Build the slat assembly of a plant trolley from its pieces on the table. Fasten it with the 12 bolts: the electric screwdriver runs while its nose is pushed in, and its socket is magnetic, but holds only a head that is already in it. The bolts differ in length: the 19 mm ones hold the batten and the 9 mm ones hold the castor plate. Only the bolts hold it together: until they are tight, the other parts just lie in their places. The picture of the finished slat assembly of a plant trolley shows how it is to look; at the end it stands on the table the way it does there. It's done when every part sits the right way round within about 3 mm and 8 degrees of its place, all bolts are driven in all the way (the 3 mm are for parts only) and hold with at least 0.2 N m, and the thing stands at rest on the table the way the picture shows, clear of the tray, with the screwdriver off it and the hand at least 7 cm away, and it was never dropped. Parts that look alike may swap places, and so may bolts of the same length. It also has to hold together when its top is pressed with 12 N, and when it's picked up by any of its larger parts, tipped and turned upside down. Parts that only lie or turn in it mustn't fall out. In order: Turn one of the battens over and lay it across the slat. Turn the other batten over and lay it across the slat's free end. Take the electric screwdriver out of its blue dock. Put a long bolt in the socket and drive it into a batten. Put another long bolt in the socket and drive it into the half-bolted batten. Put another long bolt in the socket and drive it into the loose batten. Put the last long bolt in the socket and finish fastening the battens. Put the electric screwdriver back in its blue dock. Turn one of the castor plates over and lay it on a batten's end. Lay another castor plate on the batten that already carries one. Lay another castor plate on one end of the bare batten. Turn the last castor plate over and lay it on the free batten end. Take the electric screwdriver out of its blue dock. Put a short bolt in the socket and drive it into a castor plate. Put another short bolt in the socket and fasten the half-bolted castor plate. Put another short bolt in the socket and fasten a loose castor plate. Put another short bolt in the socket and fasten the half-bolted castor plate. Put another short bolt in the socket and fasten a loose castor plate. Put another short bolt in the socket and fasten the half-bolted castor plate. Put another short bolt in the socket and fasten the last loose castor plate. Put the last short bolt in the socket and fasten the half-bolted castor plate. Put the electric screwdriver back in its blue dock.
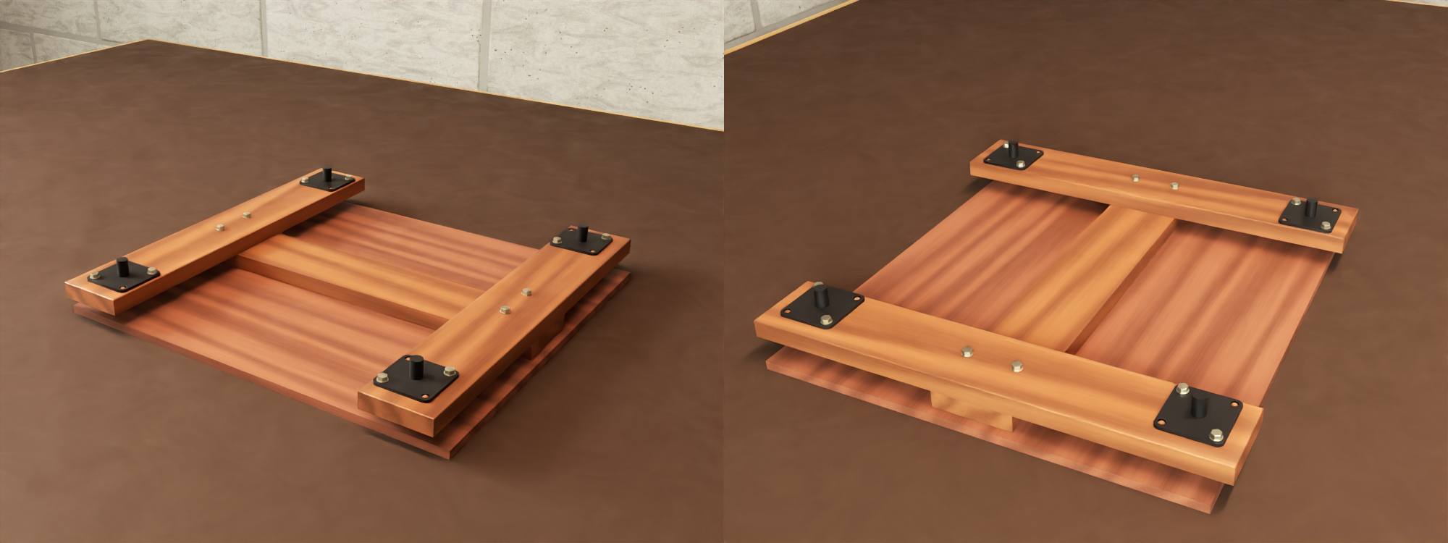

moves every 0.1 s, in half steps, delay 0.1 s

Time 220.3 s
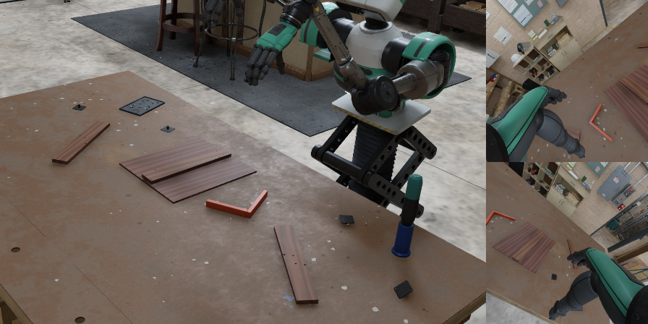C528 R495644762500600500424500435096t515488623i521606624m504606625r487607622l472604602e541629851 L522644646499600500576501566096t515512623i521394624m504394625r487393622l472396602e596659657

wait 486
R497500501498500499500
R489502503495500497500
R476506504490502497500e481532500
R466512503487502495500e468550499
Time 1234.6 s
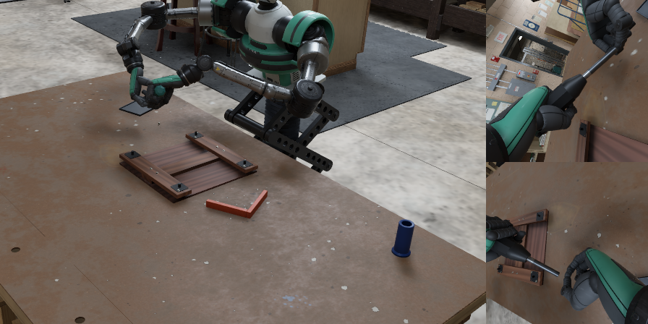C528 R440713758585541468448569449000t517541606i519551607m507544564r490542557l479541552e424672871 L440704715470585456595524481000t537435602i520465572m505466571r491471569l479472568e558692726

Lr498489482
hold
hold
hold
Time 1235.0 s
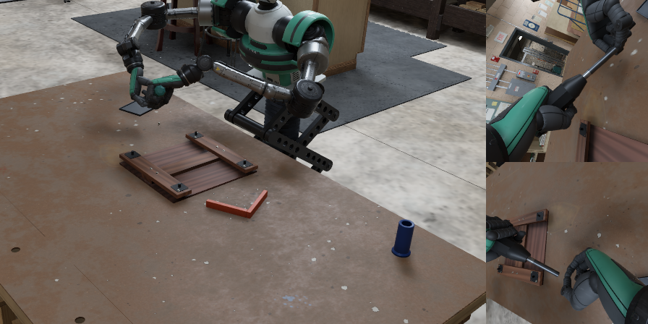C528 R440713758585541468448569449000t517541606i519551607m507544564r490542557l479541552e424672871 L440704715470585456595524481000t537435602i520465572m505466571r491471569l479472568e558692726

hold
hold
hold
hold
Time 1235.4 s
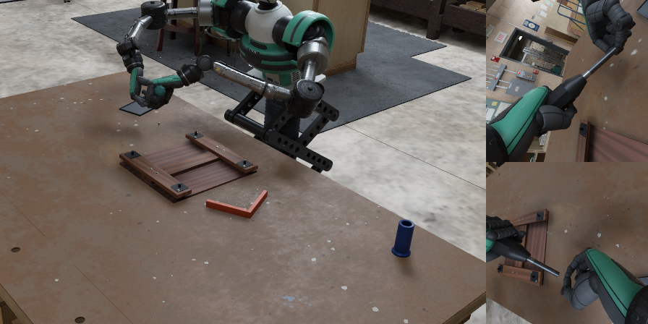C528 R440713758585541468448569449000t517541606i519551607m507544564r490542557l479541552e424672871 L440704715470585456595524481000t537435602i520465572m505466571r491471569l479472568e558692726

hold
hold
hold
hold
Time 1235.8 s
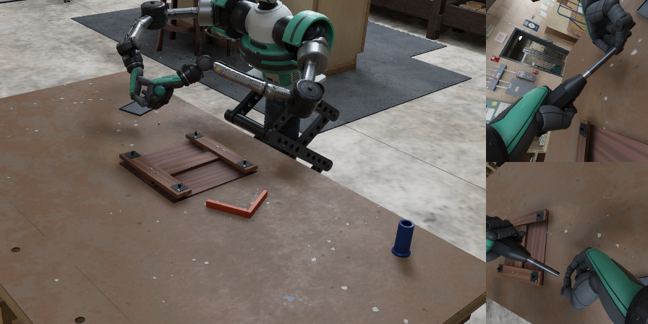C528 R440713758585541468448569449000t517541606i519551607m507544564r490542557l479541552e424672871 L440704715470585456595524481000t537435602i520465572m505466571r491471569l479472568e558692726

Lr499489482
hold
Ll498487479
hold
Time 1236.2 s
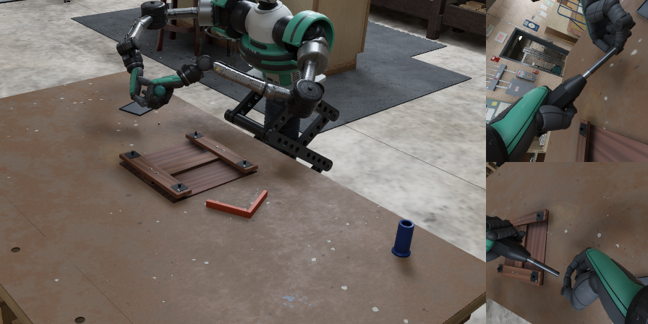C528 R440713758585541468448569449000t517541606i519551607m507544564r490542557l479541552e424672871 L440704715470585456595524481000t537435602i520465572m505466571r491471569l479472568e558692726

hold
hold
hold
hold
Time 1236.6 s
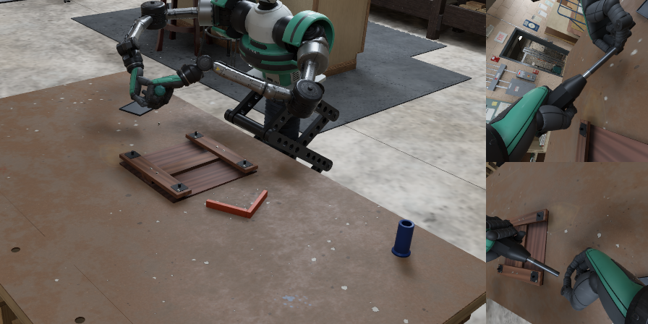C528 R440713758585541468448569449000t517541606i519551607m507544564r490542557l479541552e424672871 L440704715470585456595524481000t537435602i520465572m505466571r491471569l479472567e558692726

hold
hold
hold
hold
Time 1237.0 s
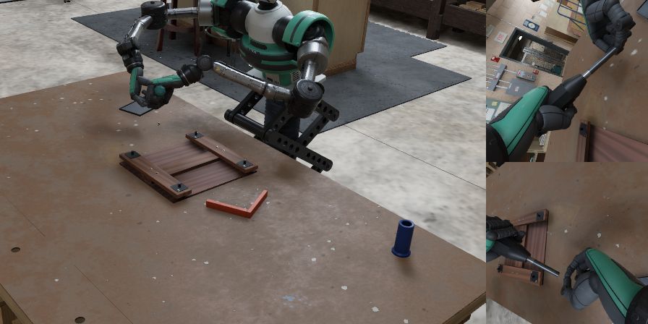C528 R440713758585541468448569449000t517541606i519551607m507544564r490542557l479541552e424672871 L440704715470585456595524481000t537435602i520465572m505466571r491471569l479472567e558692726

hold
hold
Lm500489484
hold
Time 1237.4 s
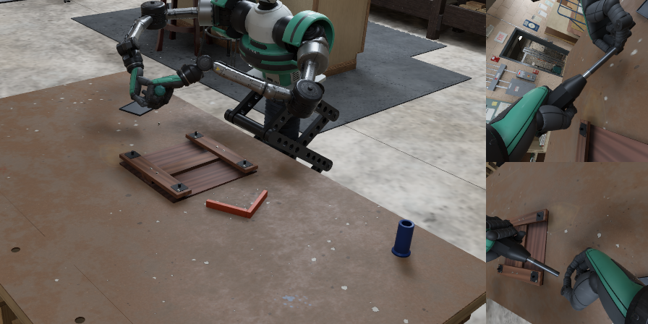C528 R440713758585541468448569449000t517541606i519551607m507544564r490542557l479541552e424672871 L440704715470585456595524481000t537435602i520465572m505466571r491471569l479472567e558692726

hold
hold
hold
hold
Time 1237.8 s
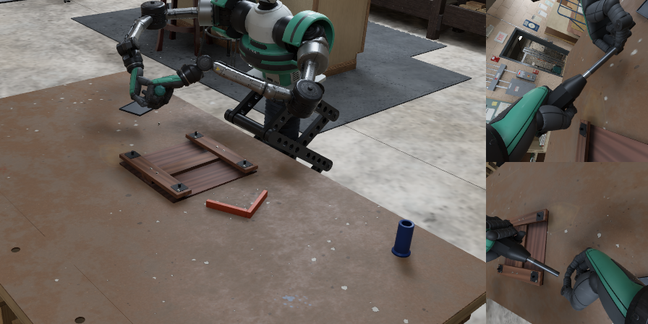C528 R440713758585541468448569449000t517541606i519551607m507544564r490542557l479541552e424672871 L440704715470585456595524481000t537435602i520465572m506466571r491471569l479472567e558692726

hold
hold
hold
hold
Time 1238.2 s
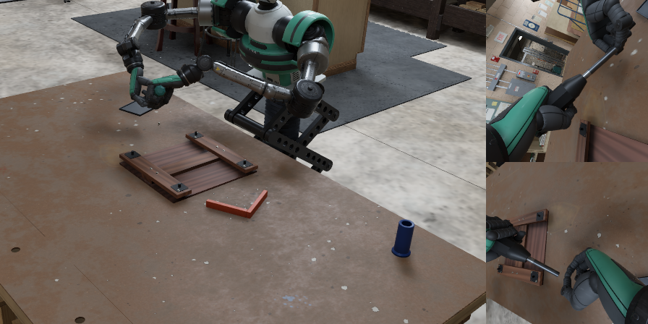C528 R440713758585541468448569449000t517541606i519551607m507544564r490542557l479541552e424672871 L440704715470585456595524481000t537435602i520465572m506466571r491471569l479472567e558692726

hold
hold
hold
hold
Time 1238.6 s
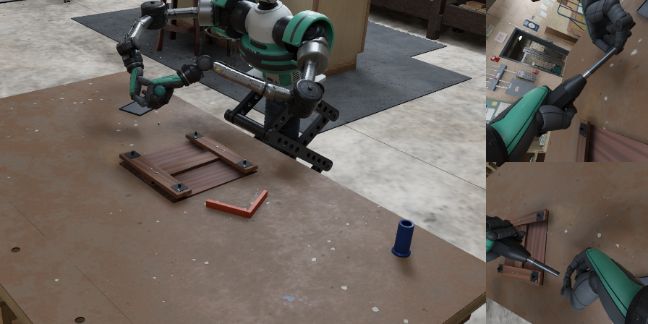C528 R440713758585541468448569449000t517541606i519551607m507544564r490542557l479541552e424672871 L440704715470585456595524481000t537435602i520465572m506466571r491471569l479472567e558692726

Ll499487479
hold
hold
hold
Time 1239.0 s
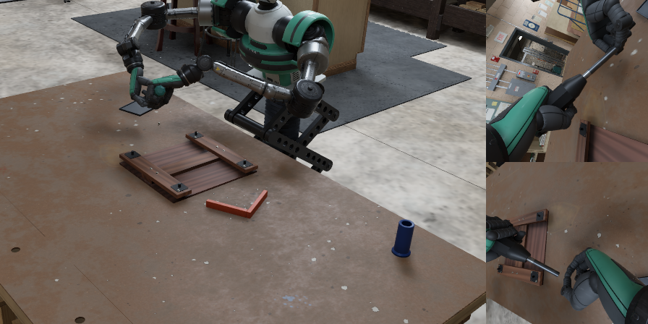C528 R440713758585541468448569449000t517541606i519551607m507544564r490542557l479541552e424672871 L440704715470585456595524481000t537435602i520465572m506466571r491471569l479472567e558692726

hold
hold
hold
hold
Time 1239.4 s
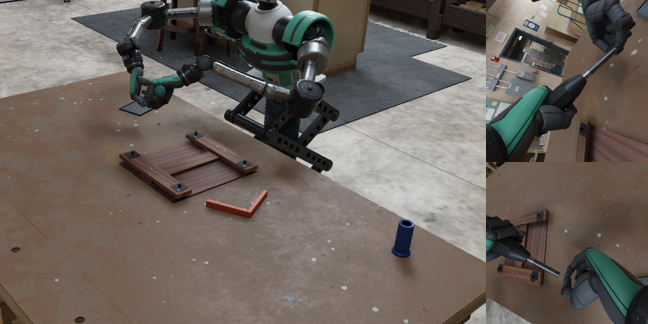C528 R440713758585541468448569449000t517541606i519551607m507544564r490542557l479541552e424672871 L440704715470585456595524481000t537435602i520465572m506466571r491471569l479472567e558692726

hold
Ll498487480
hold
hold
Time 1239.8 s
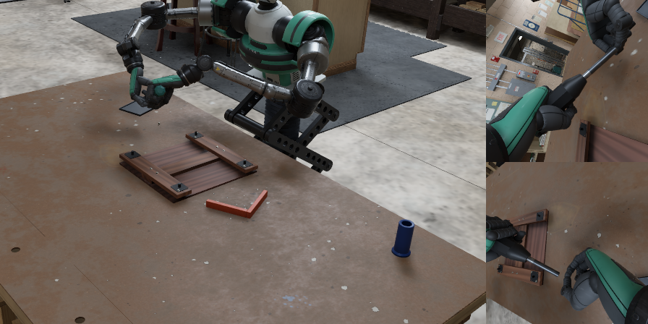C528 R440713758585541468448569449000t517541606i519551607m507544564r490542557l479541552e424672871 L440704715470585456595524481000t537435602i520465572m506466571r491471569l479472568e558692726

hold
hold
hold
hold
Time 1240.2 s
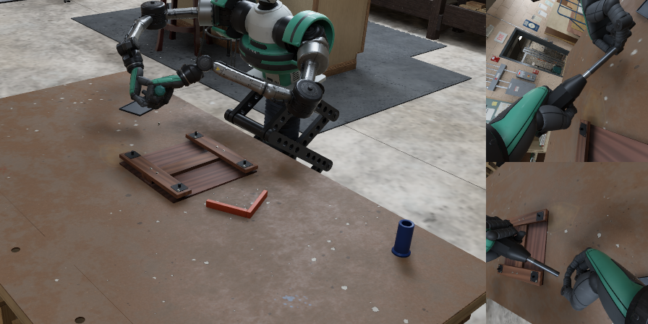C528 R440713758585541468448569449000t517541606i519551607m507544564r490542557l479541552e424672871 L440704715470585456595524481000t537435602i520465572m506466571r491471569l479472568e558692726

hold
Lm500489483
hold
hold
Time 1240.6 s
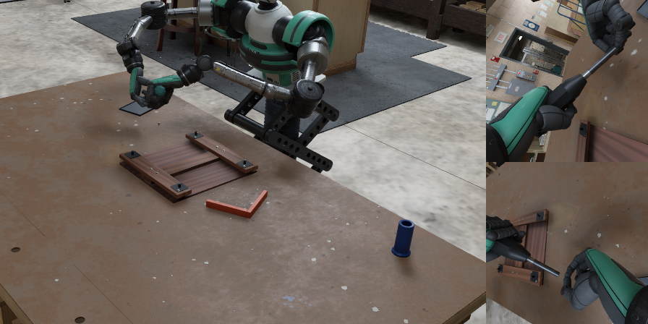C528 R440713758585541468448569449000t517541606i519551607m507544564r490542557l479541552e424672871 L440704715470585456595524481000t537435602i520465572m506466571r491471569l479472568e558692726

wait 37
Lm499489483
hold
hold
hold
hold
hold
hold
Ll498487479
hold
Lm500489483
hold
hold
hold
hold
hold
hold
hold
hold
hold
hold
hold
hold
hold
Lm500489484
hold
hold
hold
hold
hold
hold
hold
hold
Ll499487479
hold
hold
hold
hold
hold
hold
Lm500489483
hold
Ll498487480
hold
hold
hold
hold
Lr499489482
hold
hold
hold
R500500500496492502500 L504488489
R500502500490480508500t501503499 L510478468
R498504499486468512500 L528464465486498496500
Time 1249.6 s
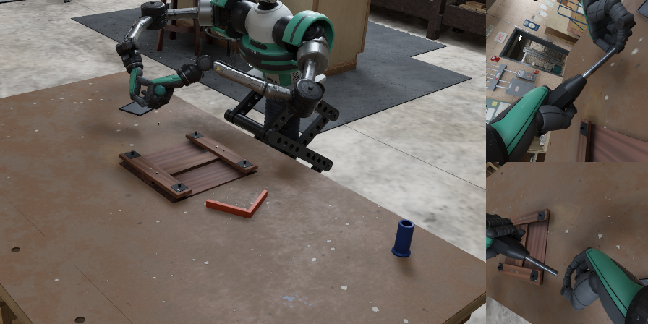C528 R440713758586541469449568448000t517541606i519551607m507544564r490542557l479541552e424672871 L441704714470585456595524481000t537435602i520465572m506466571r491471569l479472568e558692726

R498506499481460516500t501503498 L549454476466496491500
R500504500477456519500t501504498 L563448489453494486500
R502504501477454519500t501503498e506512471 L566446491448492485500
R500504500477452519500 L567448489448492485500
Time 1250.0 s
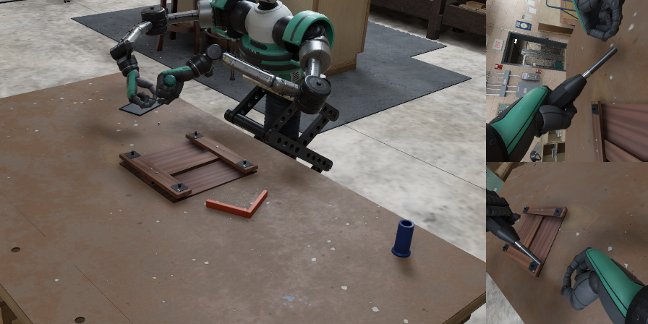C528 R439715758586549489461552424000t517541606i519551607m507544564r490542557l479541552e425676867 L451694708477572435597512479000t537435602i520465572m506466571r491471569l479472568e564687724

R501504498477452519500 L571452487448492485500
R503506499477452519500i500498499m500500502r500500501l501499501 L572452485448492485500
R503504499475452518500t500501499i500500499r500499502l500500503 L572454485448492485500
R502504501475452518500t500497500i499504500m500499507r500499506l500499504 L569456486451492485500
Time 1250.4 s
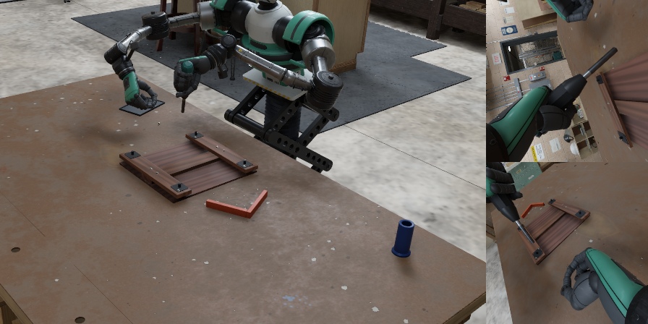C528 R439717759579560510485535407000t518541606i519551607m507544565r490542558l479541553e427678859 L466683704487544411598495483000t537435602i520465572m506466571r491471569l479472568e573682723

R502504501477452519500t500499500i500502501m500500505r500499504 L566458488453492486500t497494497
R502504501476452521500t500497501i499504501e511494462 L554464488461494488500
R502504501476452521500m500500502r500500502l500500502 L538474490470496491500
R501504503477452519500t500498500m499500502 L522484495484496495500
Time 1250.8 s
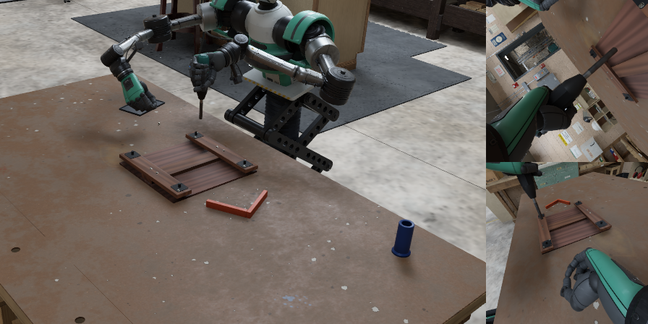C528 R439719760564573524516518403000t517539606i519555608m507544571r490541562l479540556e430679851 L479675701493515401598482490000t537435602i520465572m506466571r491471569l479472567e582679723

R502504504477452519500m499500502r500500502l500500502
R504504505477452519500t500499500m500500502r500500502 L502496501
R505504503477452519500t500499500i500501500l500499502
R505504503477452519500
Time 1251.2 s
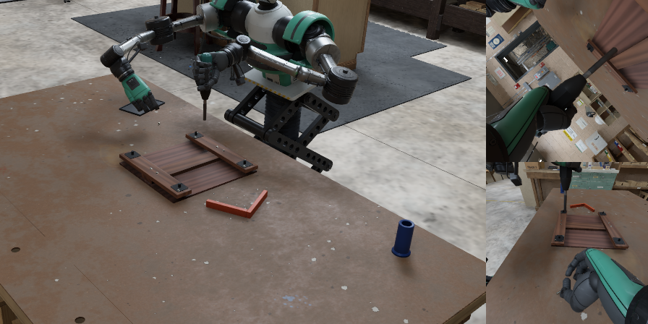C528 R438720760544585529547506412000t517538606i518557608m506543573r490541565l478540559e432679845 L480673700495510401598480493000t537435602i520465572m506466571r491471569l479472567e584678723

R502504504477452519500
R502506504477454519500e504490489
R504508505477454519500t500499500
R504512505482462515500
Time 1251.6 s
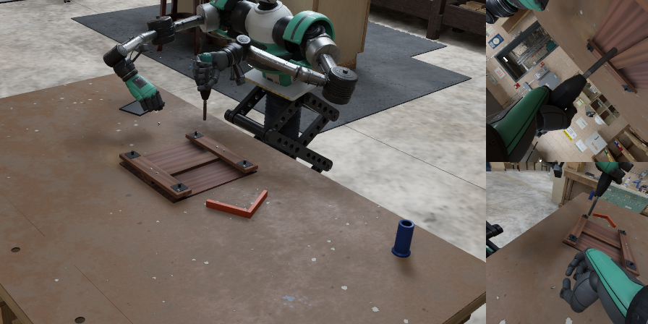C528 R438722761522594525574501432000t517537606i518558608m507543574r490541566l478539560e434677841 L480673700495510401598480493000t537435602i520465572m506466571r491471569l479472567e584678723

R503518507487472511500
R501526505491484507500
R501530503
R500522500 Lt497494496
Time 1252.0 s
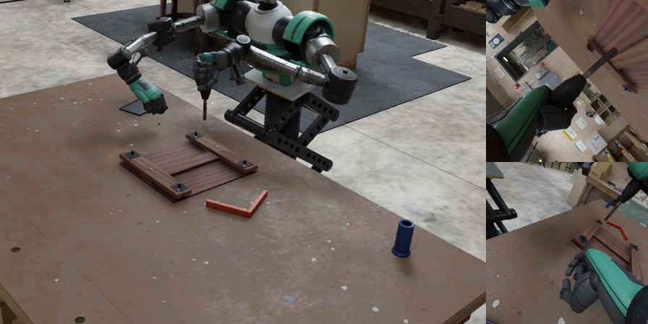C528 R438727761511598519585501447000t517536606i518558608m507543574r490541566l478539560e435678841 L480673700495510401598480493000t537435602i520465572m506466571r491471569l479472567e584678723

R500510500
hold
hold
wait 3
Lr498489482
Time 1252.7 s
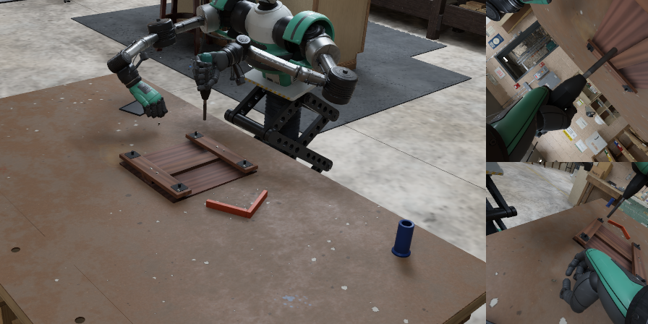C528 R438729761511597519584501446000t517536606i518558608m507543574r490541566l478539560e435680841 L480673700495510401598480493000t537435602i520465572m505466571r491471569l479472567e584678723

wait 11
Lr499489482
hold
hold
hold
hold
Lm499489484
Lt498494497
hold
hold
hold
hold
hold
Lm500489484
R502500501
R507506509500494500500
R510516518502488501500
R509522517502488501500
R505524510
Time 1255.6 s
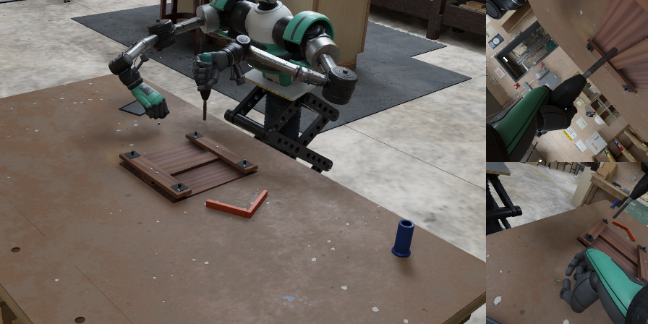C528 R439731763510597521587502451000t517536606i518558608m507543574r490541566l478539560e435681841 L480673700495510401598480493000t537435602i520465572m505466571r491471569l479472567e584678723

R504526505
R503526502 Lt497494496
R503522499
R500518500
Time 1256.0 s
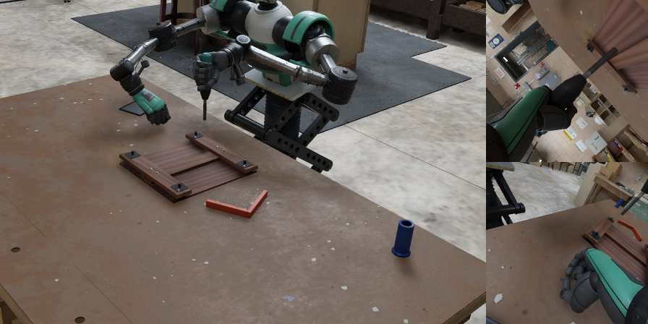C528 R440737764509597521588502452000t517536606i518558608m507543574r490541566l478539560e435683842 L480673700495510401598480493000t537435602i520465572m505466571r491471569l479472567e584678723

R500516500
R499514502e500500500
R501508503
R501508503500500500500
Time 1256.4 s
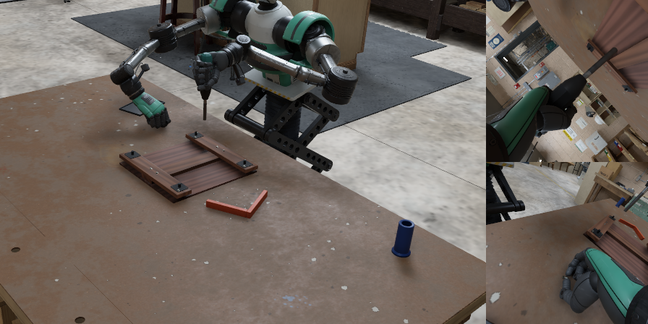C528 R440740764510597521588501452000t517536606i519557607m507543574r490541566l478539560e436684841 L480673700495510401598480493000t537435601i520465572m505466571r491471569l479472567e584678723

Ll498487479
Rt500500501
hold
Rt500502501i500498501
R498506503t500504501i500496501
hold
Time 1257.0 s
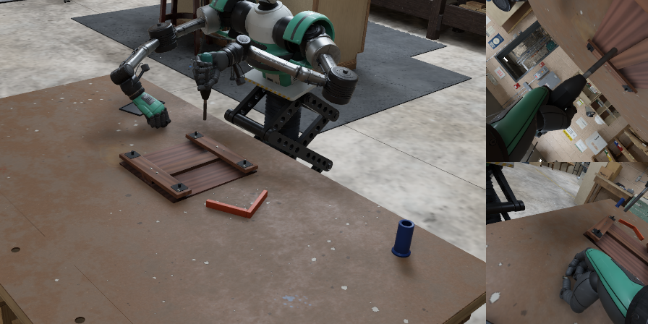C528 R440740764510597520588501452000t517536606i519557607m507543574r490541566l478539560e436684841 L480673701495510401598480493000t537435601i520465572m505466571r491471569l479472567e584678723

R498506503t500503500i501495500 Lt497495497
Rt500503500 Lm500489483
Rt500503500
Rt500500499i500499499
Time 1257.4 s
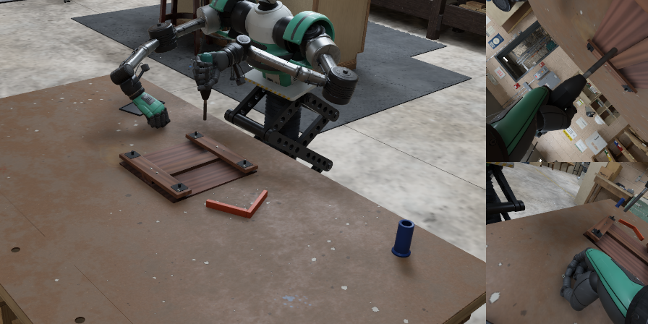C528 R440739764510597520588501452000t518540606i519553608m507543574r490541566l478539560e436684841 L480673700495510401598480493000t536435601i520465572m505466571r491471569l479472567e584678723

Rt500502498i500497498m500500498r500500498l501500498
Ri500496498m500500497r500500497
Rm500500497l501500497
Rm500500497r500500497
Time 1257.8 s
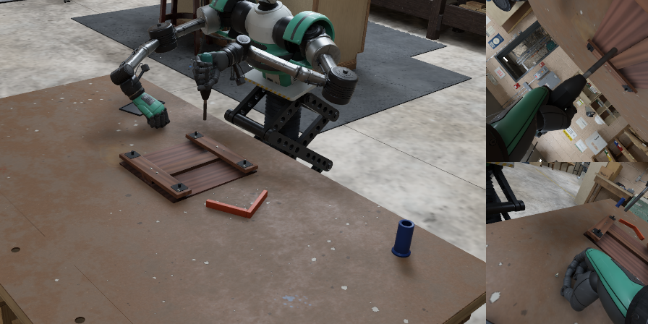C528 R440740764510597520588501452000t518541605i519552606m507543572r490541563l479539558e436684841 L480673700495510401598480493000t536435601i520465572m505466571r491471569l479472567e584678723

Rm500500497r500500497l500500498
Rm500500497l500500498
Rm500500497r500500497l500500498
Rm500500497l500501498
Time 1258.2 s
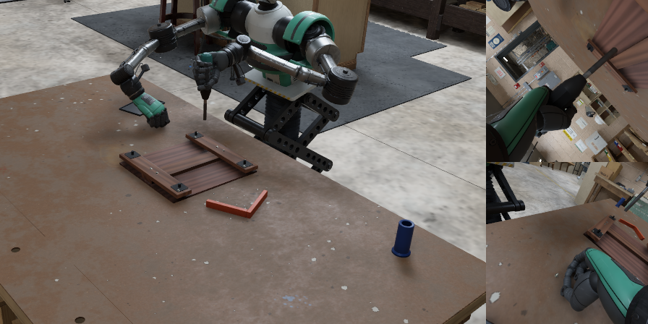C528 R440740764510597520588501452000t518541605i519552606m507544568r490540560l479539555e436684841 L480673700495510401598480493000t536435601i520465572m505466571r491471569l479472567e584678723

Rr500501498l500501498
Rm500501498
Rl500501499
Rr499501499l500501499 Lt498494497
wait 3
R498502503
R500492504
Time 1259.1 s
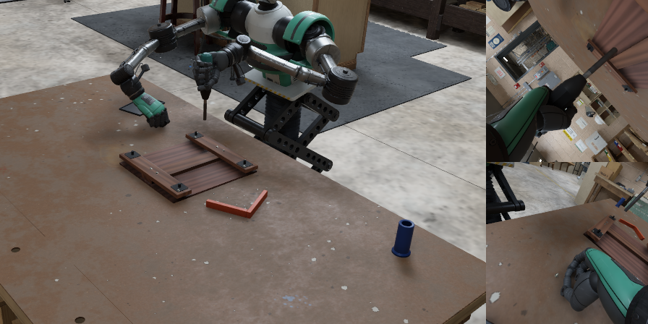C528 R440740764510597520588501452000t518541605i519552606m507545565r490542557l478541552e436684841 L480673700495510401598480493000t537435602i520465572m506466571r491471569l479472567e584678723

R500480504 Lr498489482
R501470503t500503499
R503466502
R500466496t500502499i500499499m500500501r500500501l501499501
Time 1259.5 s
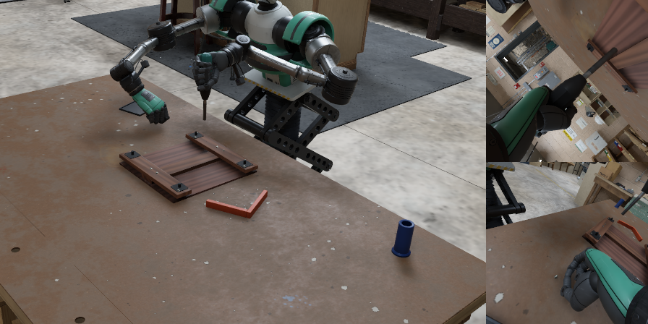C528 R440736764510597521588501452000t518540606i519551607m507545565r490542557l478541552e435683842 L480673700495510401598480493000t537435602i520465572m505466571r491471569l479472567e584678723

R491466488497500501500t501500500i500502500m500499505r500500502l501498503
R487474483496500500500t500496501i499506501m500497506r500499506l501498506 Ll499487480
R488480481i499506501m499499507r500499504l500499505
R494488487 Lt497494497r499489482
